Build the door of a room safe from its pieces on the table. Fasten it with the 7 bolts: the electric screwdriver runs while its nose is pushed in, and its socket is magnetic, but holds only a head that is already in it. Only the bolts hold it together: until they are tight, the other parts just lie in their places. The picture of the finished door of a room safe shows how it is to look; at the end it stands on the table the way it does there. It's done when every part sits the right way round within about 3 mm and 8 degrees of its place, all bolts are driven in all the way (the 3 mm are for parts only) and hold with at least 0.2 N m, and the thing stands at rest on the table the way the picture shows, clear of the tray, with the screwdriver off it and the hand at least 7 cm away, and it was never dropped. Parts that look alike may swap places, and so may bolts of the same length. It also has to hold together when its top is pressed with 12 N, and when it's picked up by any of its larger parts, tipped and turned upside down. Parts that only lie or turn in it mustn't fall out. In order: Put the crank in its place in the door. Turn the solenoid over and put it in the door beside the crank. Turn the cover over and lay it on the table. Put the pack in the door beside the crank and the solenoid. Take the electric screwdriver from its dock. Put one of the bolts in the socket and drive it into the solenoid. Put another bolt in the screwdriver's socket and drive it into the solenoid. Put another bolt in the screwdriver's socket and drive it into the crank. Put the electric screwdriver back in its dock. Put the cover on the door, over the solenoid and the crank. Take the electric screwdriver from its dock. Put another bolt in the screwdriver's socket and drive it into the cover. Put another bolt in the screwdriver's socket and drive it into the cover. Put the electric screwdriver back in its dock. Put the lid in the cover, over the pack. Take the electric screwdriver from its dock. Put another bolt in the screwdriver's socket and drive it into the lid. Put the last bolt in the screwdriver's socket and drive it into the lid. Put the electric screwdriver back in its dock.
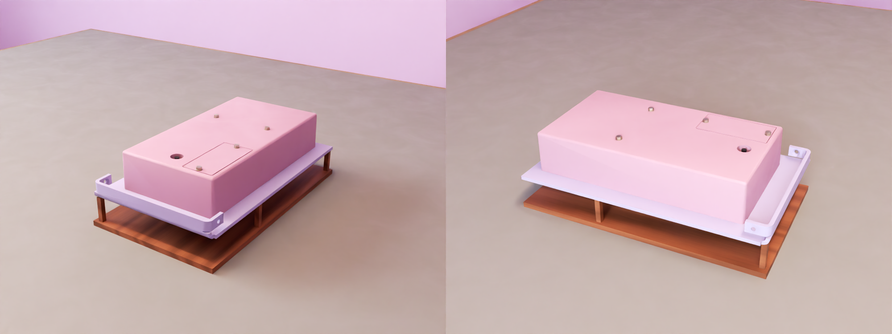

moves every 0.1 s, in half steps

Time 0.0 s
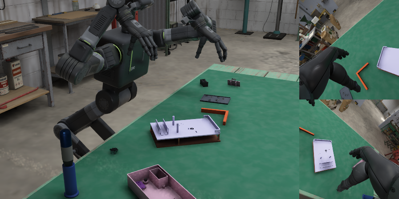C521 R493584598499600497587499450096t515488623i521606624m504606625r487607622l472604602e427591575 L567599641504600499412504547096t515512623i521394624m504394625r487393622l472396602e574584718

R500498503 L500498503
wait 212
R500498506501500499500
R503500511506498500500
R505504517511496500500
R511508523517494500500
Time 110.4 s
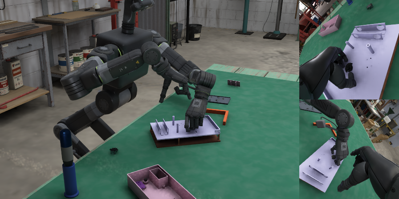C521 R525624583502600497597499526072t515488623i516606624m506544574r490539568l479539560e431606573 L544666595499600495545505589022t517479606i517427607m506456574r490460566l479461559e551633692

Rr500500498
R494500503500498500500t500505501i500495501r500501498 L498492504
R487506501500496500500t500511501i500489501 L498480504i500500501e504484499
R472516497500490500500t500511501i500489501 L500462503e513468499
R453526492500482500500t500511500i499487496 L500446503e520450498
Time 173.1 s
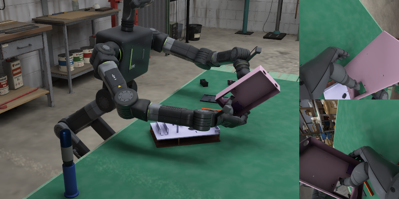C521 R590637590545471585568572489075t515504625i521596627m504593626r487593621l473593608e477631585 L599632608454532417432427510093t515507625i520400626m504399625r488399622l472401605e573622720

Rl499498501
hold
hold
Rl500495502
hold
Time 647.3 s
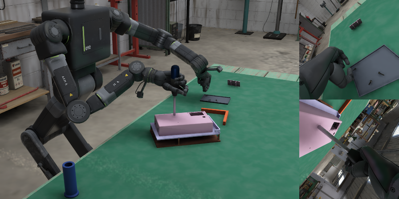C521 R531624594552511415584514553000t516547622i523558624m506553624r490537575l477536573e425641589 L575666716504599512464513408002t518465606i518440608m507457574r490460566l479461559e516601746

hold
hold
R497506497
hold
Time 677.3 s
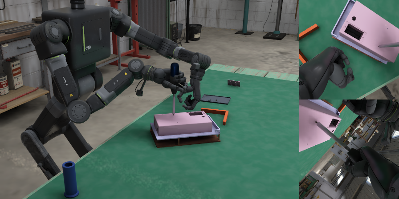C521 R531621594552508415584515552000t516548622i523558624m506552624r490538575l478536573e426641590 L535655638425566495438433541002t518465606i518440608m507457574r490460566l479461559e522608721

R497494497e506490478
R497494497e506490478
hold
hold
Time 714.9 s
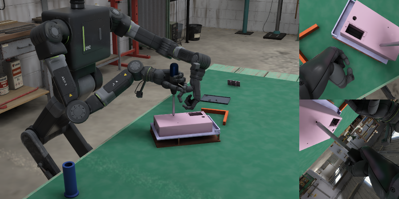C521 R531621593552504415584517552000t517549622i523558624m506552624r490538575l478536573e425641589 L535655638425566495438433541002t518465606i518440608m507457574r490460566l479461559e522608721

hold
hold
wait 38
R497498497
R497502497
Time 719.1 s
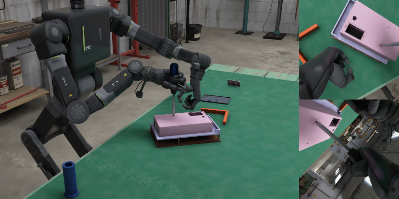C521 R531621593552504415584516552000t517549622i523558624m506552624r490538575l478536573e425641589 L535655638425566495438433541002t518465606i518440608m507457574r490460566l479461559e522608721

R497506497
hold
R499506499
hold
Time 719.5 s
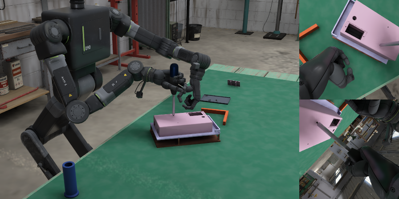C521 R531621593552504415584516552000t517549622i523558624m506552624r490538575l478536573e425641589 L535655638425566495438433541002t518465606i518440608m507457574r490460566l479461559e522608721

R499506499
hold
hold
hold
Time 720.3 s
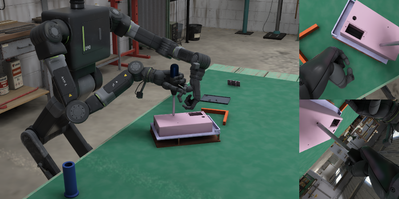C521 R531622593552505415584516552000t516549622i523558624m506552624r490538575l478536573e425641589 L535655638425566495438433541002t518465606i518440608m507457574r490460566l479461559e522608721

hold
Rt500509496
R496506498
hold
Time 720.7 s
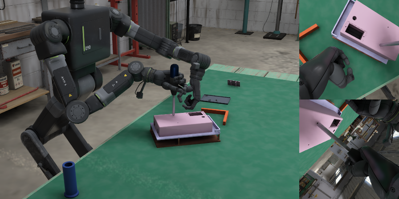C521 R531622593552505415584516552000t516549622i523558624m506552624r490538575l478536573e425641589 L535655638425566495438433541002t518465606i518440608m507457574r490460566l479461559e522608721

hold
hold
hold
hold
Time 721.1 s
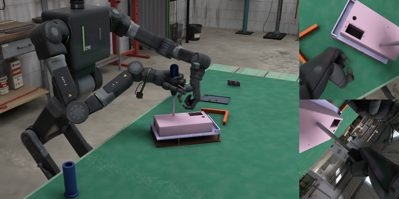C521 R531622593552505415584516552000t516549622i523558624m506552624r490538575l478536573e425642589 L535655638425566495438433541002t518465606i518440608m507457574r490460566l479461559e522608721

R497506500
hold
hold
hold
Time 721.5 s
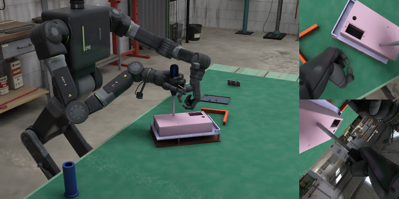C521 R531622593552505415584516552000t516549622i523558624m506552624r490538575l478536573e424642590 L535655638425566495438433541002t518465606i518440608m507457574r490460566l479461559e522608721

R499506499
hold
hold
hold
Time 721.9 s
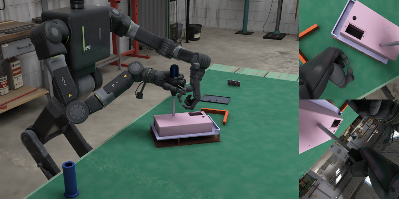C521 R531623593552505415584516552000t516549622i523558624m506552624r490538575l478536573e424642590 L535655638425566495438433541002t518465606i518440608m507457574r490460566l479461559e522608721

hold
hold
hold
hold
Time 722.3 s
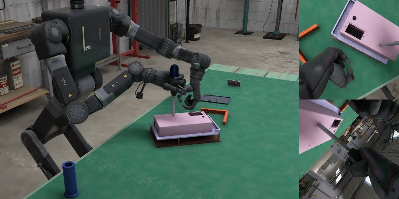C521 R531623593552505415584516552000t516549622i523558624m506552624r490538575l478536573e424642590 L535655638425566495438433541002t518465606i518440608m507457574r490460566l479461559e522608721

hold
hold
R497506497
Re482520551
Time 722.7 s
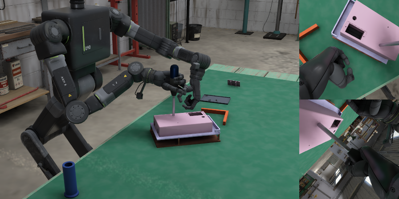C521 R531623593552505415584516552000t516549622i523558624m506552624r490538575l478536573e424642589 L535655638425566495438433541002t518465606i518440608m507457574r490460566l479461559e522608721

hold
hold
hold
hold
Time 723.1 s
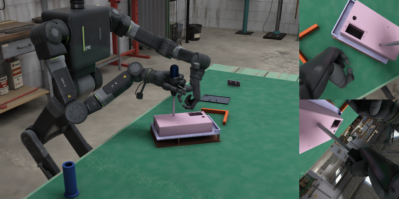C521 R531623593552505415584516552000t516549622i523558624m506552624r490538575l478536573e423644596 L535655638425566495438433541002t518465606i518440608m507457574r490460566l479461559e522608721

hold
hold
R497504500
hold
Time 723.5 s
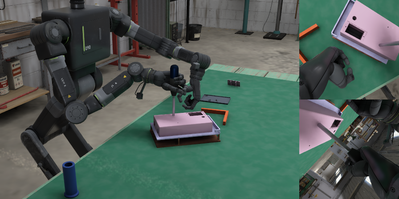C521 R531623593552505415584516552000t516549622i523558624m506552624r490538575l478536573e423644596 L535655638425566495438433541002t518465606i518440608m507457574r490460566l479461559e522608721

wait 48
R497506497
hold
hold
R497506500
hold
R497508500
hold
hold
hold
hold
hold
hold
Re493506510
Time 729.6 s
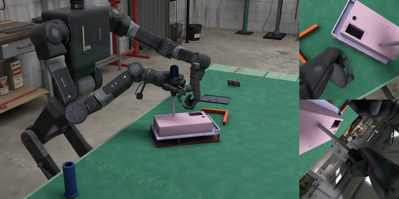C521 R531623593552505415584516552000t516549622i523558624m506552624r490538575l478536573e422644596 L535655638425566495438433541002t518465606i518440608m507457574r490460566l479461559e522608721

hold
hold
hold
hold
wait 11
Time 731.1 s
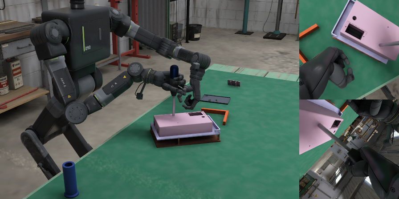C521 R531623593552505415584516552000t516549622i523558624m506552624r490538575l478536573e422644597 L535655638425566495438433541002t518465606i518440608m507457574r490460566l479461559e522608721

hold
hold
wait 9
R497504497
R497500497e499498487
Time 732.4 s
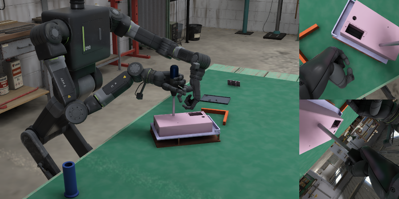C521 R531623593552505415584516552000t516549622i523558624m506552624r490538575l478536573e422644597 L535655638425566495438433541002t518465606i518440608m507457574r490460566l479461559e522608721

R497496497e503494480
R499496499e505492476
R499496499
hold
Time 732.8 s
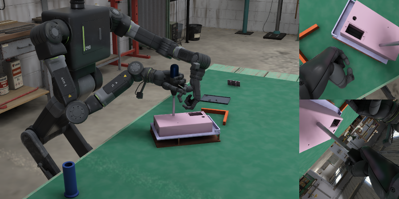C521 R531622593552505415584516552000t516549622i523558624m506552624r490538575l478536573e423643594 L535655638425566495438433541002t518465606i518440608m507457574r490460566l479461559e522608721

hold
R497500500
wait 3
R499502499
R499504499
hold
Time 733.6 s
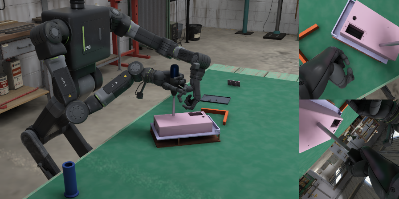C521 R531623593552505415584516552000t516549622i523558624m506552624r490538575l478536573e423643594 L535655638425566495438433541002t518465606i518440608m507457574r490460566l479461559e522608721

R496504498
hold
R496506498
hold
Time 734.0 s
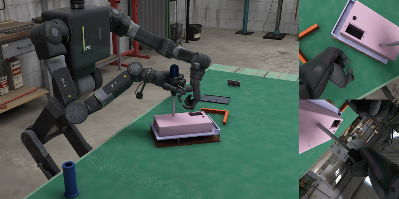C521 R531623593552505415584516552000t516549622i523558624m506552624r490538575l478536573e423643594 L535655638425566495438433541002t518465606i518440608m507457574r490460566l479461559e522608721

hold
R499504499
R499506499
hold
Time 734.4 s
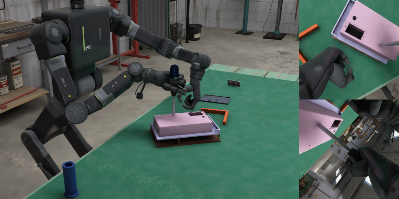C521 R531623593552505415584516552000t516549622i523558624m506552624r490538575l478536573e423643594 L535655638425566495438433541002t518465606i518440608m507457574r490460566l479461559e522608721

hold
hold
hold
R499506499
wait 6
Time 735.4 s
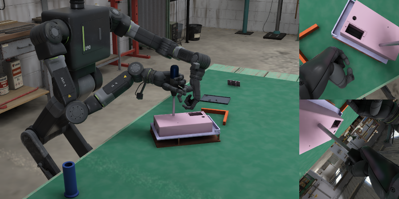C521 R531623593552505415584516552000t516549622i523558624m506552624r490538575l478536573e423643594 L535655638425566495438433541002t518465606i518440608m507457574r490460566l479461559e522608721

hold
Re490508518
hold
R496506498
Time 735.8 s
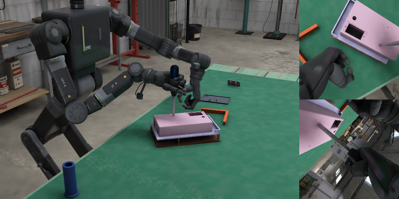C521 R531623593552505415584516552000t516549622i523558624m506552624r490538575l477536573e423644596 L535655638425566495438433541002t518465606i518440608m507457574r490460566l479461559e522608721

hold
hold
hold
hold
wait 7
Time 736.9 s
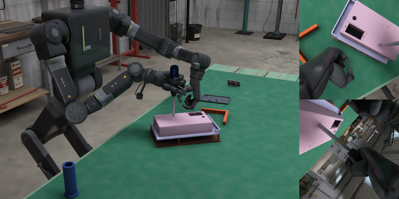C521 R531623593552505415584516552000t516549622i523558624m506552624r490538575l477536573e422644596 L535655638425566495438433541002t518465606i518440608m507457574r490460566l479461559e522608721

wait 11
R499504499
R499502499e500498492
R497498500e503496483
R497492500e506494478
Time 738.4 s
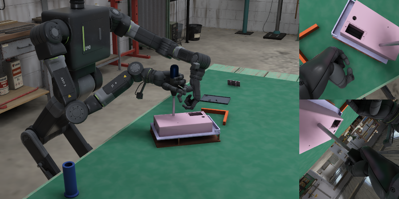C521 R531623593552505415584516552000t516549622i523558624m506552624r490538575l478536573e423644595 L535655638425566495438433541002t518465606i518440608m507457574r490460566l479461559e522608721

R497490500e509492478
R497488500
R497486500e508492479
hold
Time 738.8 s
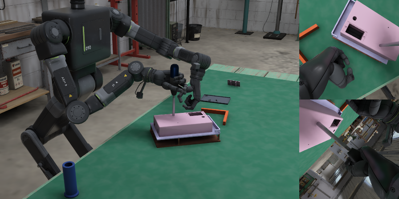C521 R531622593552504415584517552000t516549622i523558624m506552624r490538575l478536573e424642591 L536655638425566495438432541002t518465606i518440608m507457574r490460566l479461559e522608721

hold
hold
hold
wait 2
R497496500
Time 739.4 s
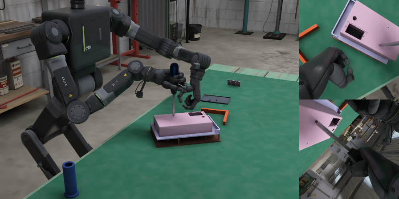C521 R531621593552503415584517552000t516549622i523558624m506552624r490538575l478536573e425642590 L536655638425566495438433541002t518465606i518440608m507457574r490460566l479461559e522608721

R496492498
R496488498
R497484500e509492486
R497486500
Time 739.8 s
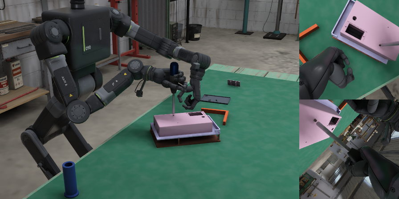C521 R531619593552504415584516552000t516549622i523558624m506552624r490538575l478536573e426641590 L535655638425566495438433541002t518465606i518440608m507457574r490460566l479461559e522608721

hold
hold
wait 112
R497496500 L499496501
R497486500 L503498509501496499500
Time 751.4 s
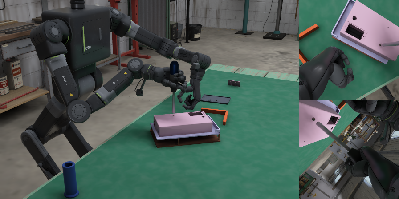C521 R531619593552504415584517552000t516549622i523558624m506552624r490538575l478536573e426641589 L535655638425566495438433541002t518465606i518440608m507457574r490460566l479461559e522608721

R496474498 L509498521504492496500
R497454497e526484484 L522498546509484492500
R500444497e539470465 L533496566513474488500
R499446499 L539496587520462481500
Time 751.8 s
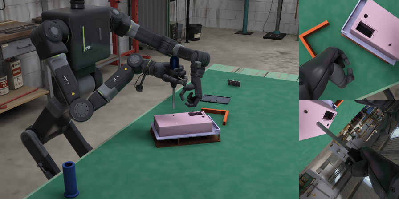C521 R531612593552503415584516552000t516549622i523558624m506552624r490538575l478536573e430638586 L540655646429570491432434531002t518465606i518440608m507457574r490460566l479461559e521606728

R497458500 L540494597525454476500
R496478501 L546492600529448472500
L547490596530444471500
L546494594532442470500
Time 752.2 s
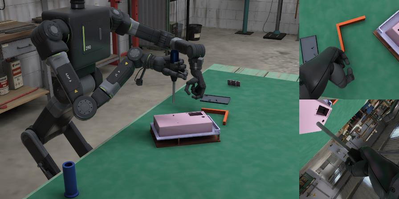C521 R531607593552504415584517552000t516549622i523558624m506552624r490538575l478536573e434635584 L549654665447583483417445493002t518465606i518440608m507457574r490460566l479461559e519600742

L543496594532440470500
L543498594533440471500e494478531
L546496594533440471500
L549492594533440471500
